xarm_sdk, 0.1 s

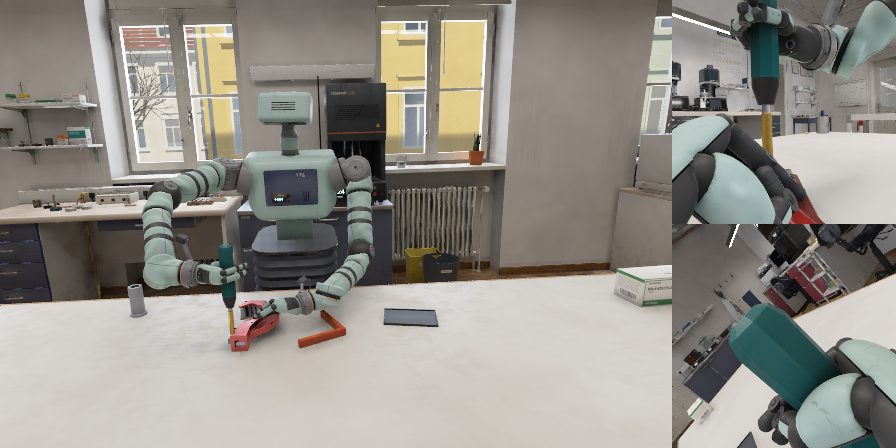R 592 -93 208, -50 87 -1, 86 50 -11, 0, tips 12 43 99, 17 32 101, 4 31 98. L 536 -86 49, -8 -87 -49, -78 36 -51, 0, tips 17 -37 68, 14 -40 104, 5 -37 62. Base. Camera 1517 78 515, -97 5 -22, 6 100 -3
right.set_servo_cartesian([592.0, -92.8, 207.8, -97.0, -83.5, 36.9])
right.set_gripper_position(0)
right.move_thumb(11.8, 43.3, 98.9)
right.move_index(16.7, 32.1, 101.0)
right.move_middle(3.8, 31.3, 97.8)
left.set_servo_cartesian([536.3, -86.0, 49.3, -134.3, -45.0, -150.5])
left.set_gripper_position(0)
left.move_thumb(17.4, -37.4, 67.6)
left.move_index(14.5, -39.7, 104.4)
left.move_middle(5.1, -36.6, 62.5)
base.move(0.0, 0.0, 0.0)

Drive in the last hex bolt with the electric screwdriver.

right.set_servo_cartesian([591.9, -93.0, 204.3, -89.9, -83.5, 29.9])
right.set_gripper_position(1)
right.move_thumb(15.2, 60.0, 90.5)
right.move_index(14.7, 17.6, 91.1)
right.move_middle(4.3, 33.9, 99.3)
left.set_servo_cartesian([536.3, -85.7, 46.2, -134.8, -45.0, -150.2])
left.move_thumb(17.3, -37.1, 67.9)
left.move_index(15.3, -34.5, 102.8)
left.move_middle(4.7, -36.6, 62.6)
base.move(0.0, -0.2, 0.0)
